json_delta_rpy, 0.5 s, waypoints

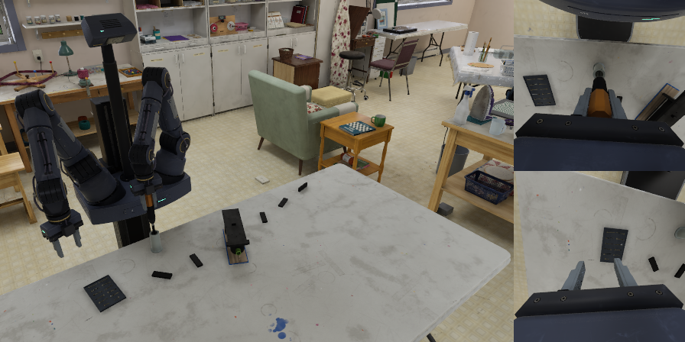R 411 -357 234, 0 1 -100, -30 95 1, 52. L 316 -42 224, 0 1 -100, 4 100 1, 28. Base. Camera 1545 -437 1081, -70 52 -50, 59 81 1

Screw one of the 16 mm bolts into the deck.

{"right": {"position": {"x": 7.3, "y": 49.0, "z": -76.9}, "rotation": {"roll": -0.1, "pitch": -0.2, "yaw": 36.3}, "grip": 0.15}, "left": {"position": {"x": 53.0, "y": 20.1, "z": 52.4}, "rotation": {"roll": -0.3, "pitch": -0.2, "yaw": -4.6}, "grip": 0.00}, "base": {"forward": -0.1, "left": -0.2, "turn_left": 0.0}}
